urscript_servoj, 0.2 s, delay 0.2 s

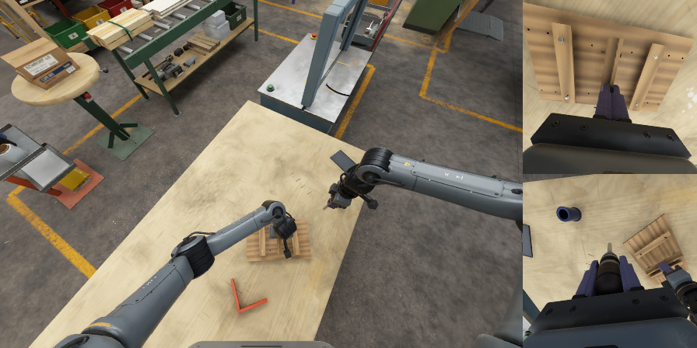R joints 93 51 -118 107 -64 -6 80, 432 -291 254, 1 0 -100, -90 43 -1, 35. L joints 32 -4 -68 64 -76 -62 140, 321 -77 73, -1 3 -100, -2 100 3, 4. Torso joints 585. Base. Head 0 64. Camera 221 0 937, 44 0 -90, 0 -100 0
servoj([1.6206, 0.8942, -2.0642, 1.8760, -1.1222, -0.1070, 1.3934]) # right
rq_move(159) # right
servoj([0.5544, -0.0701, -1.1883, 1.1170, -1.3305, -1.0765, 2.4384]) # left
rq_move(243) # left
set_torso([0.585])
set_base([0.000, 0.000, 0.0000])
set_head([0.0019, 1.1188])

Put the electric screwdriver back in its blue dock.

servoj([1.6968, 0.9427, -2.1201, 1.8123, -1.1171, -0.0320, 1.1649]) # right
rq_move(186) # right
servoj([0.8630, -0.1350, -1.6247, 1.1329, -1.4072, -0.6714, 2.8584]) # left
rq_move(254) # left
set_torso([0.579])
set_head([0.0038, 1.1185])
